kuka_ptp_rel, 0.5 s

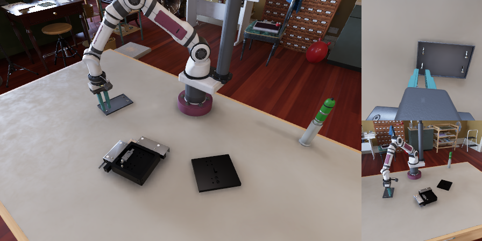R joints 45 44 99 -11 42 46, 299 -298 34, 1 0 -100, -98 20 -1, 16. Camera 693 424 652, -59 -43 -68, -60 80 1

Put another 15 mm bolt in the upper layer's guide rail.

PTP_REL {A1 0.85, A2 1.71, A3 0.05, A4 0.57, A5 -2.06, A6 0.47}
GRIP(0.0)
